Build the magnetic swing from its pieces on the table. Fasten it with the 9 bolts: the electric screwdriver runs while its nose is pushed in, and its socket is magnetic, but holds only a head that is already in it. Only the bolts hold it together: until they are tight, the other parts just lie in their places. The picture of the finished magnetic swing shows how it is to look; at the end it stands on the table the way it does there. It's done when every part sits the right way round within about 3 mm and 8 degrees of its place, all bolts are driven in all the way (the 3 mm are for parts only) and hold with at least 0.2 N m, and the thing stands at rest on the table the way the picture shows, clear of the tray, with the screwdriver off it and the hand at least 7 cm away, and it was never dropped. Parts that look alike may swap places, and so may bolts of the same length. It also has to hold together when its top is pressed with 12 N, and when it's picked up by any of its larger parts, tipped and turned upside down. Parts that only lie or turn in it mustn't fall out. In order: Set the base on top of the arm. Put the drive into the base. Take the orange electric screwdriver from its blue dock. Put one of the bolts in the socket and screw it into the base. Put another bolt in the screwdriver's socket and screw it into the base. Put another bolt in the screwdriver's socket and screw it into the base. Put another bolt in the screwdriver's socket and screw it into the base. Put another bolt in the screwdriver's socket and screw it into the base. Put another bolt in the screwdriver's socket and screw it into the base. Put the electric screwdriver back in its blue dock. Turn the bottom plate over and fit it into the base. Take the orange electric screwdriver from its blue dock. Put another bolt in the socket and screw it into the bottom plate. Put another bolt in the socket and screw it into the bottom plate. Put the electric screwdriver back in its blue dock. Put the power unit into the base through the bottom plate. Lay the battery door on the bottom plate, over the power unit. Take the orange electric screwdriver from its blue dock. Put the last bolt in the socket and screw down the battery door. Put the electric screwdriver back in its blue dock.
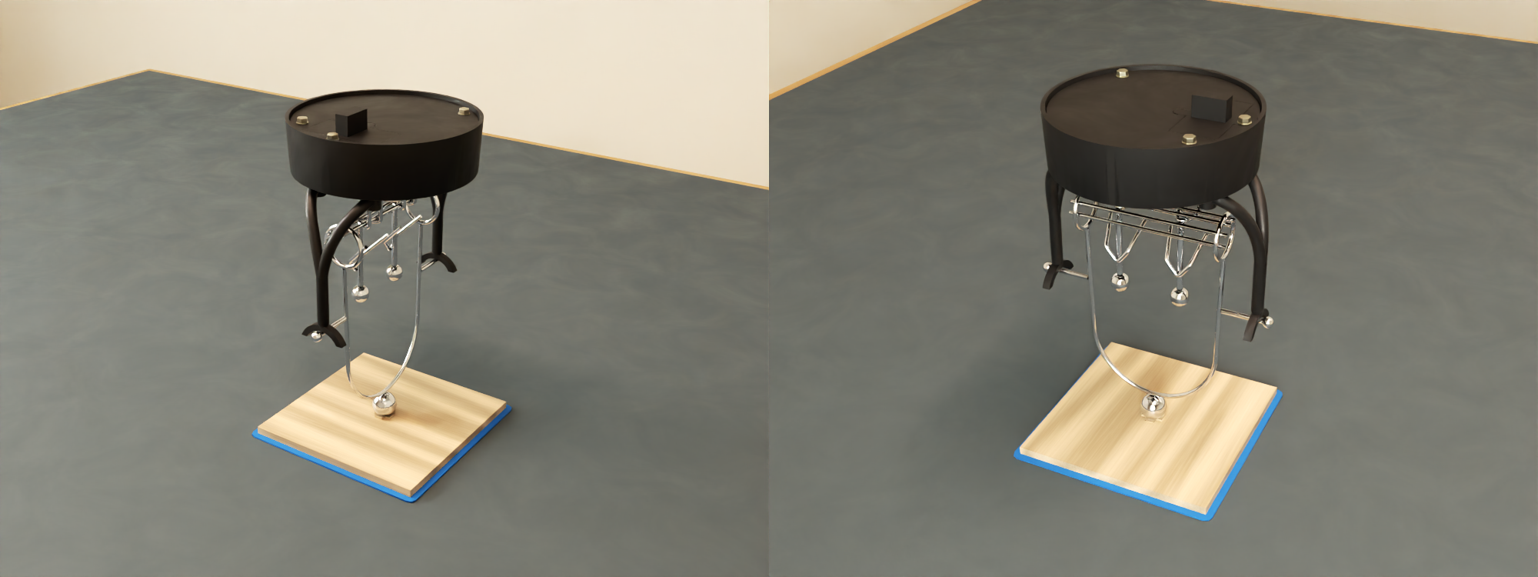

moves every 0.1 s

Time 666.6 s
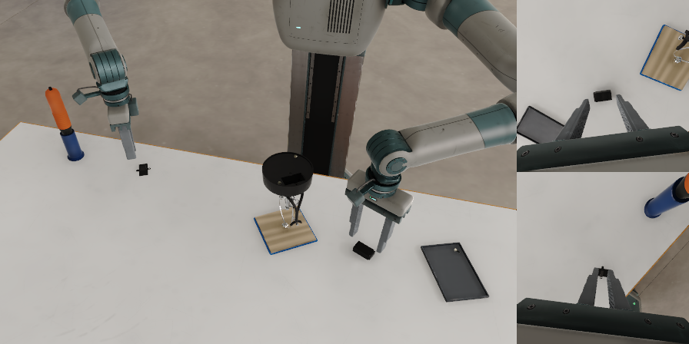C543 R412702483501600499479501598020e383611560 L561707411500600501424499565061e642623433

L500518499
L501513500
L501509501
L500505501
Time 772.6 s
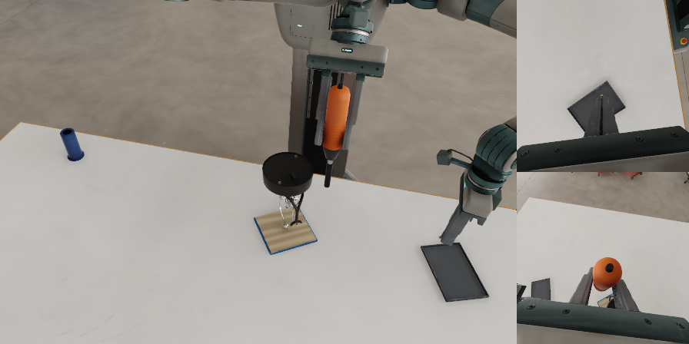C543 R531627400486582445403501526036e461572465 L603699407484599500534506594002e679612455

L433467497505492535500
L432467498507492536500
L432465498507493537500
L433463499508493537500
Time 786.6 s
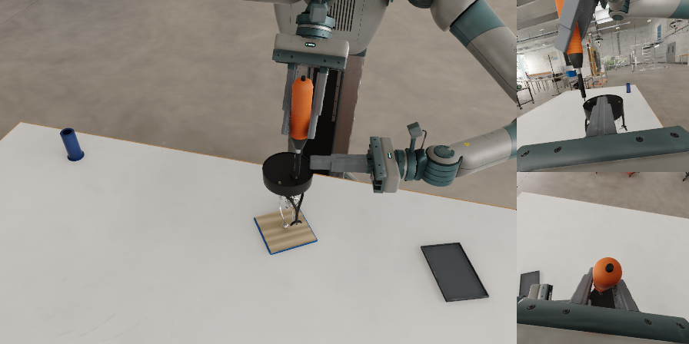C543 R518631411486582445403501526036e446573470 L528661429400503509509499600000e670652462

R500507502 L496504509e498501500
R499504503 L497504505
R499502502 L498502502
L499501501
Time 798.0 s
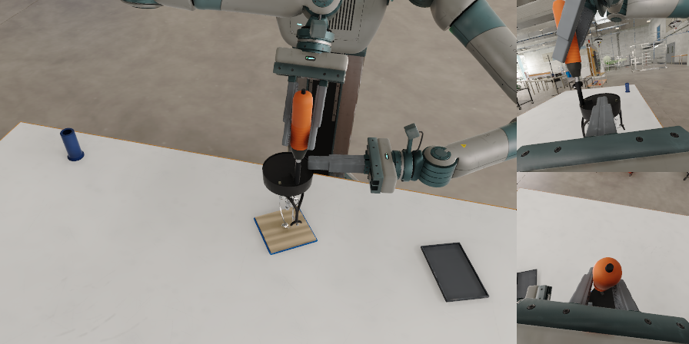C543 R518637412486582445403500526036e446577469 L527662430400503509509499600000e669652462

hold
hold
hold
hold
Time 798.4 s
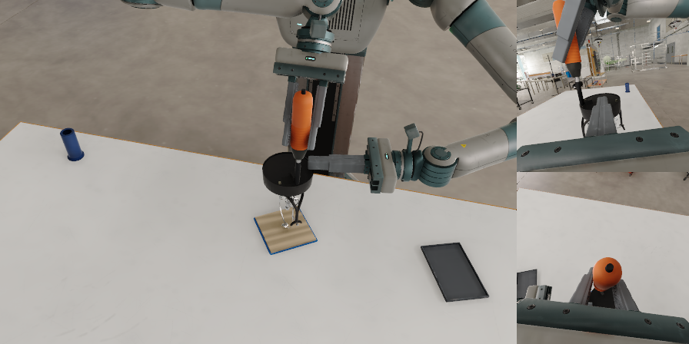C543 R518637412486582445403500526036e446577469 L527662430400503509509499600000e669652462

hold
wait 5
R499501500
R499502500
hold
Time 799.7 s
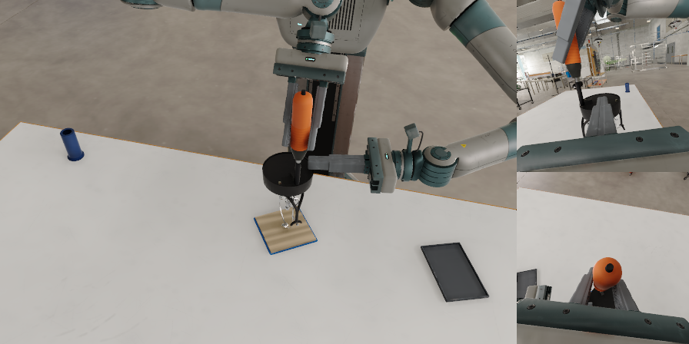C543 R518637411486582445403500526036e446577469 L527662430400503509509499600000e669652462

hold
hold
hold
R499502501
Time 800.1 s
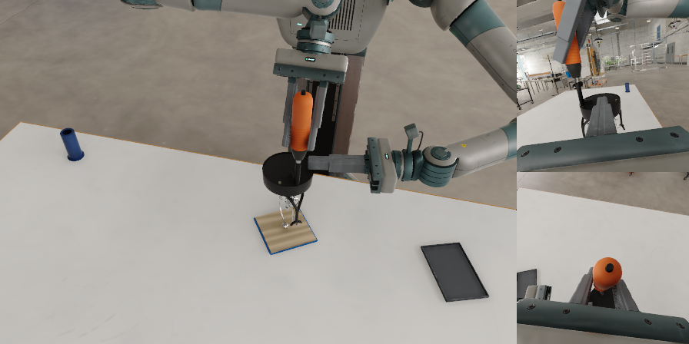C543 R518637411486582445403500526036e446577469 L527662430400503509509499600000e669652462

hold
hold
hold
R499502501
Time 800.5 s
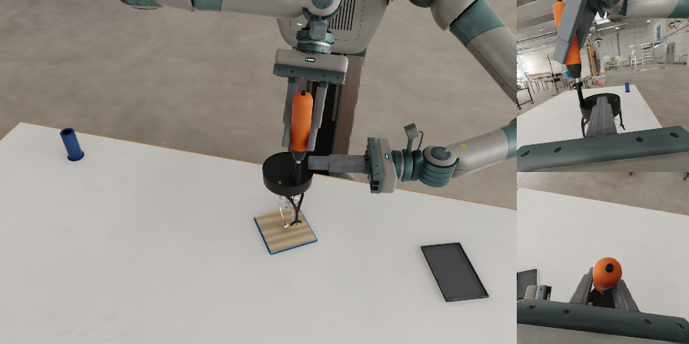C543 R518637412486582445403500526036e446577469 L527662430400503509509499600000e669652462

hold
hold
hold
hold
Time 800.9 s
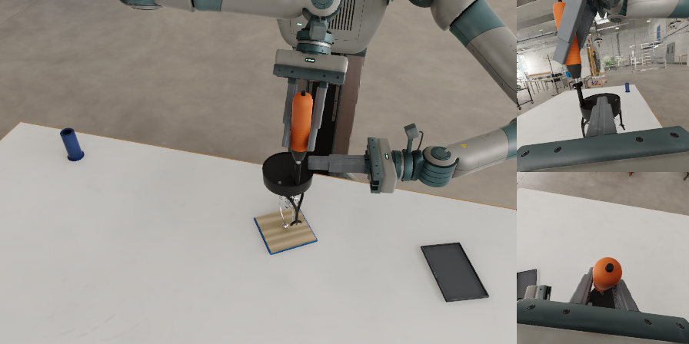C543 R518638412486582445403501526036e446578469 L527662431400503509509499600000e669652462

hold
hold
R499501501
hold
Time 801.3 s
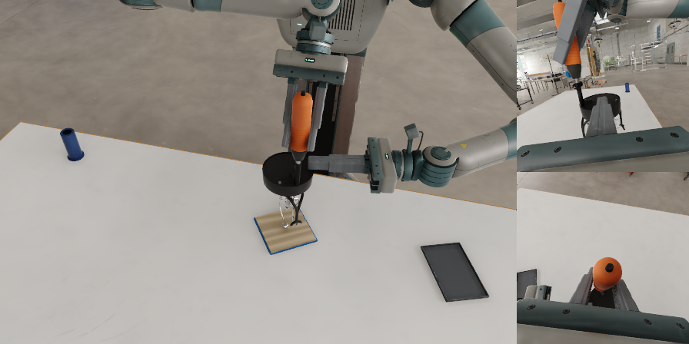C543 R518638411486582445403501526036e446578469 L527662431400503509509499600000e669652462

hold
hold
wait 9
R499500501 L499500501
L499501501
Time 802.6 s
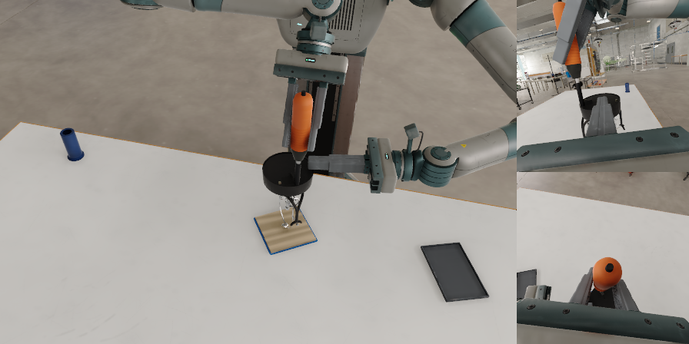C543 R518637411486582445403500526036e446577469 L527662431400503509509499600000e669652462

R499499501
R499498501
R500497501
R500495501
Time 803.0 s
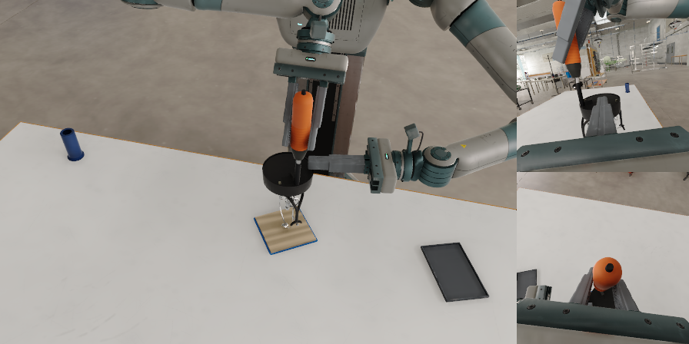C543 R518637411485582445403500526036e446577469 L527662431400503509509499600000e669653462

R499494501
R499490501
R499483501
R497478503
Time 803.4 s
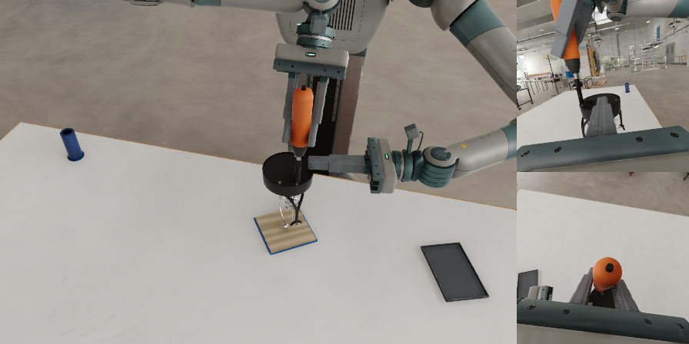C543 R518634411486582445403501526036e446576469 L527662430400503509509499600000e669653462

R490472506500502500500
R479472511501504499500 L501500501
R463483520502508499500 L507498500
R450498527503510498500 L517494499
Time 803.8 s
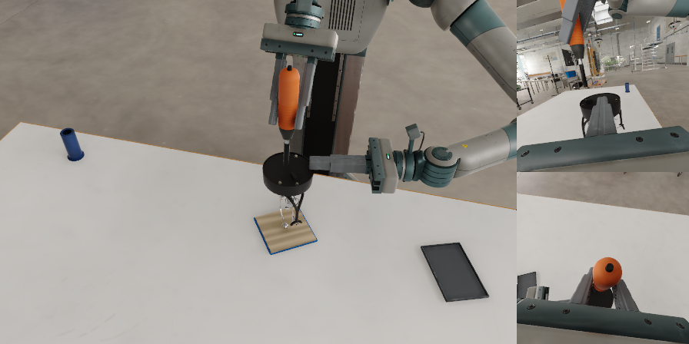C543 R509627416483583447405501532036e441571473 L528662430400503509509499600000e670652462

R442508532503512498500 L530487498500500498500
R440511534503513498500 L540483497499500494500
R440511535503513499500 L547485494498500483500e534449504
R443511534503513499500 L550490492498501473500e531438500
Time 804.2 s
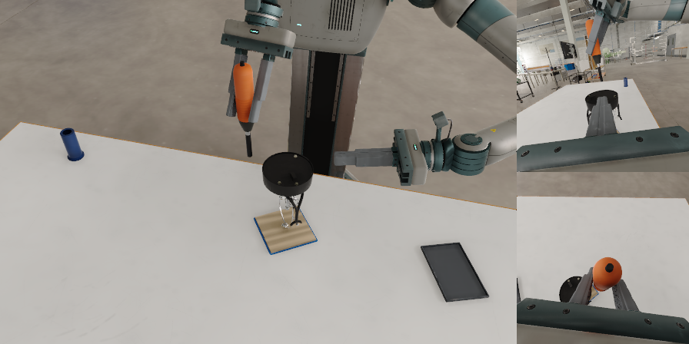C543 R489631427478585453411502546036e425574483 L543658428402515509509500600000e680642466

R446510532503512499500 L548494490497500467500e523437496
R449509530503512499500 L544497490497500465500
R448509530503512499500 L545499490497500462500
R445509531502512499500e465508537 L549499488497500460500
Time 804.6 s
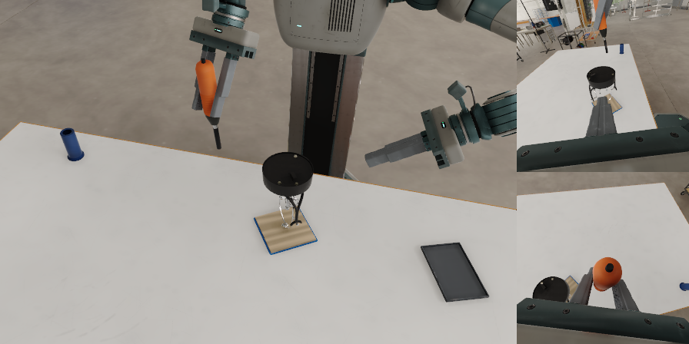C543 R470634438473587459419502558036e412577494 L559657424417555508510499600000e687621464

R443510532502513499500 L554498487497499457500
R442510533501513500500 L557496487497499456500
R442511534502513500500 L559495487497500456500
R442510533501513501500 L559493486497500457500
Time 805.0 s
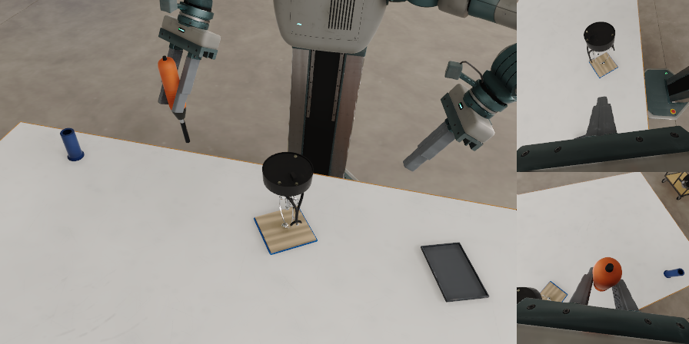C543 R449639449467588465429501570036e399581510 L580655419456589504508499600000e684607459

R442509533501513501500 L553492488497500461500
R441509532501513501500e475513552 L544492490498500467500
R441509533501513501500 L532494494498501476500
R442509533501514501500 L522495497499501483500
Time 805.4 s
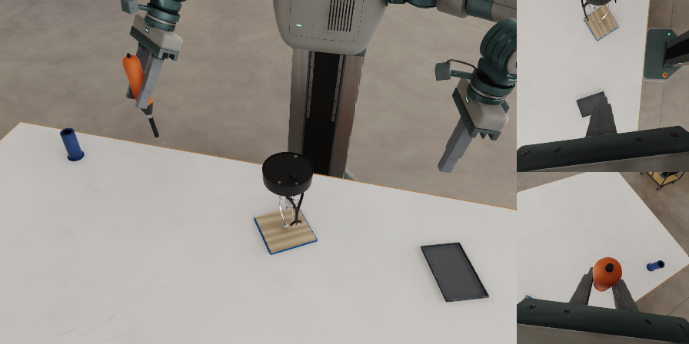C543 R428643460462588472441500581036e390587529 L594653415491600501507500600000e677600452

R443509534500514501500 L514496500500501489500
R443510534500513502500 L509498501500500493500
R443510534500513502500e489514552 L504498501500500496500
R443510533500513503500 L502498501
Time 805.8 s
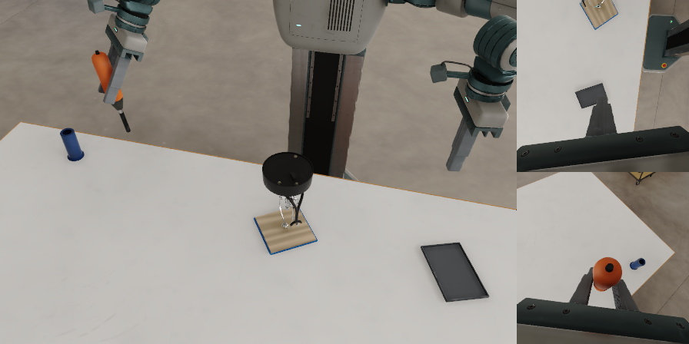C543 R407647472456587479455499589036e384593549 L597652415499600500507500600000e674598450

R443510532499513503500 L501499501500501499500
R444510532499513503500 L502500501
R444509532499513503500
R445508532499513503500
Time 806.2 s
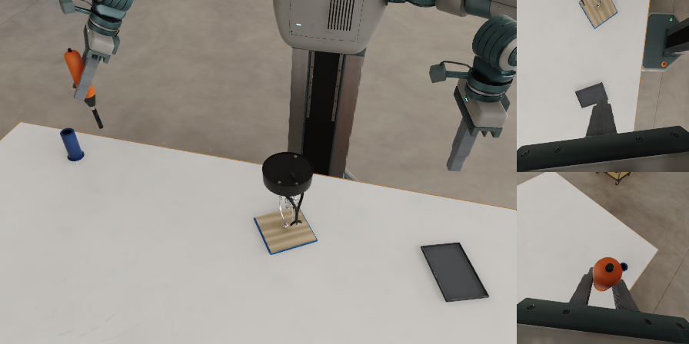C543 R387651484451586485470499595036e383598567 L597652415500600501508499600000e674598450

R445508532499513503500
R445509531498512504500
R450508528498511504500
R458506524498509503500
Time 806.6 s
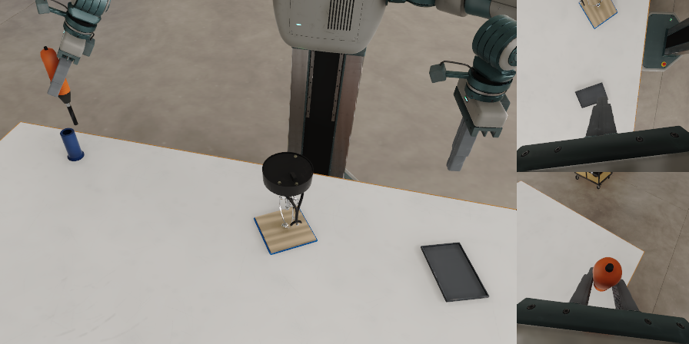C543 R368655494446584491484500599036e384602581 L597652415500600501508499600000e674598450

R469502518499507502500
R480500513499504502500
R488499508500503502500
R494499506
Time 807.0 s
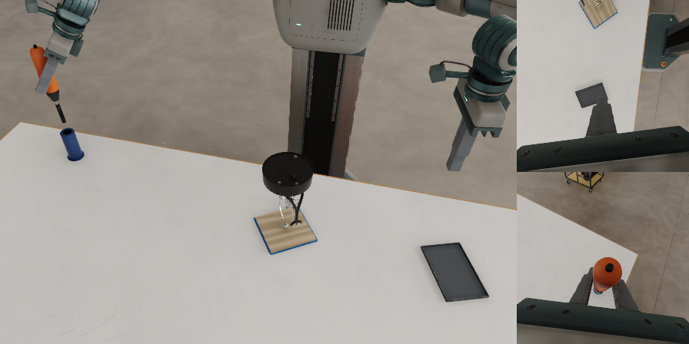C543 R360656499444582494490500599036e385603586 L597652415500600501508499600000e674598450

R497498504
L501499501
R500497501
hold
hold
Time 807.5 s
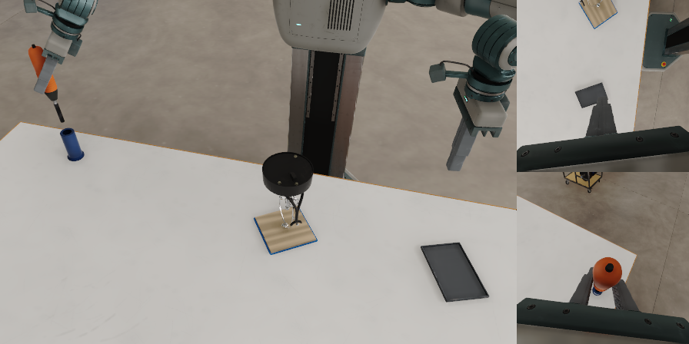C543 R359657499444582494490500600036e385603587 L597652415500600501508499600000e674598450

hold
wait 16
R502502501
R503509501499500500500
R503518501
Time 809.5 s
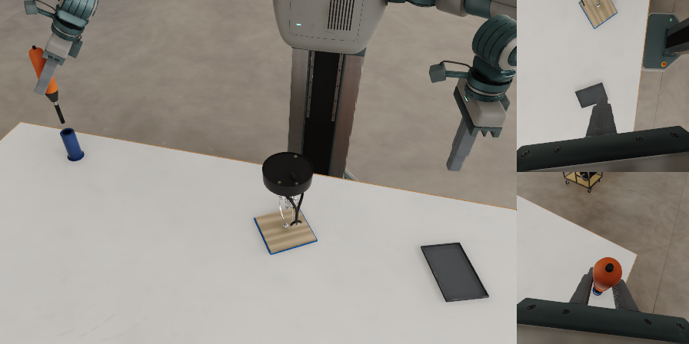C543 R359658499444582494490500600036e385603587 L597652415500600501508499600000e674598450

R504524501
R504529501
R504531501
R502532501
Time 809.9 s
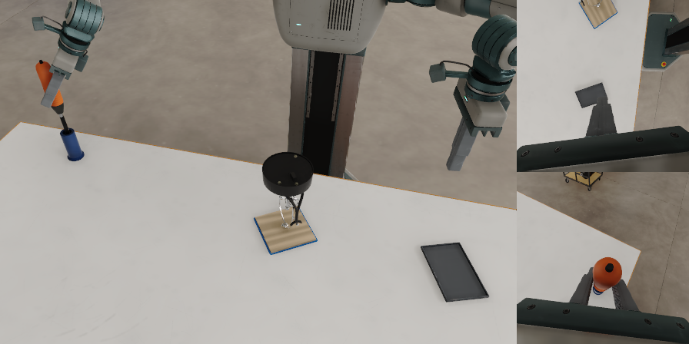C543 R360669499443582494490501600036e385604586 L597652415500600501508499600000e674598450

R501532501
R500531502
R501528502
R502523502
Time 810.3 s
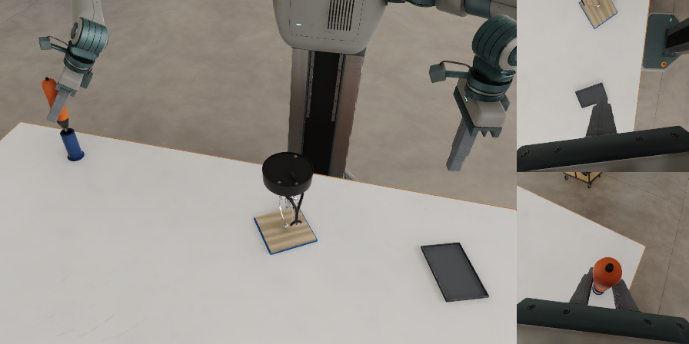C543 R360681500443582494490501600036e385605584 L597652415500600501508499600000e674598450

R502515501
R501509501
R501505500
hold
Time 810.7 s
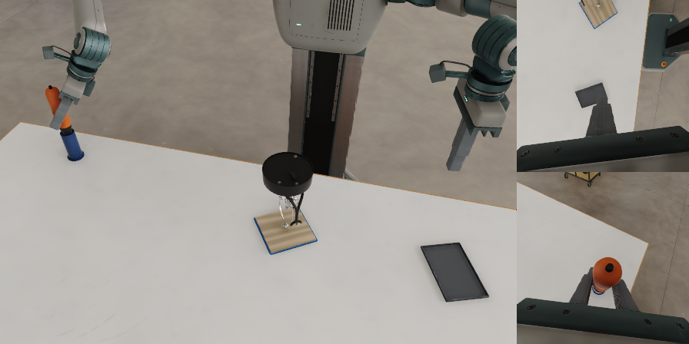C543 R359686500444582494490501600036e384605583 L597652415500600501508499600000e674598450

R502500500
hold
R502499501
hold
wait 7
